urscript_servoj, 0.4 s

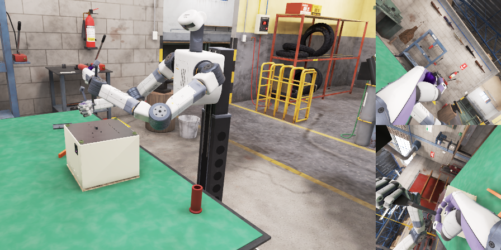R joints 37 27 -35 67 143 -66 9, 578 -78 232, -48 82 30, 85 53 -8, 0, tips 18 39 106, 19 52 109, 7 43 68, -10 41 61, -21 40 55. L joints 59 13 -49 77 133 -47 18, 542 -132 400, -64 -76 9, -77 63 -11, 0, tips 36 -63 103, 20 -37 69, 5 -36 69, -9 -32 65, -22 -30 62. Torso joints 679. Base. Camera 834 1456 655, -44 -84 -32, -89 45 5
servoj([0.6532, 0.4754, -0.6103, 1.1724, 2.4911, -1.1549, 0.1535]) # right
rq_move(255) # right
set_thumb([0.018, 0.039, 0.106]) # right
set_index([0.019, 0.052, 0.109]) # right
set_middle([0.007, 0.043, 0.068]) # right
set_ring([-0.010, 0.041, 0.061]) # right
set_little([-0.021, 0.040, 0.055]) # right
servoj([1.0280, 0.2303, -0.8617, 1.3522, 2.3148, -0.8260, 0.3215]) # left
rq_move(255) # left
set_thumb([0.036, -0.063, 0.103]) # left
set_index([0.020, -0.037, 0.069]) # left
set_middle([0.005, -0.036, 0.069]) # left
set_ring([-0.009, -0.032, 0.065]) # left
set_little([-0.022, -0.030, 0.062]) # left
set_torso([0.679])
set_base([0.000, 0.000, 0.0000])

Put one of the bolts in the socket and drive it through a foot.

servoj([0.6694, 0.4677, -0.6111, 1.1488, 2.4858, -1.1909, 0.1580]) # right
set_thumb([0.019, 0.041, 0.104]) # right
set_index([0.020, 0.050, 0.107]) # right
set_middle([0.006, 0.043, 0.069]) # right
servoj([1.0306, 0.2326, -0.8657, 1.3590, 2.3103, -0.8217, 0.3252]) # left
set_thumb([0.034, -0.065, 0.102]) # left
set_index([0.021, -0.046, 0.060]) # left
set_middle([0.005, -0.045, 0.057]) # left
set_ring([-0.011, -0.043, 0.052]) # left
set_little([-0.022, -0.041, 0.046]) # left
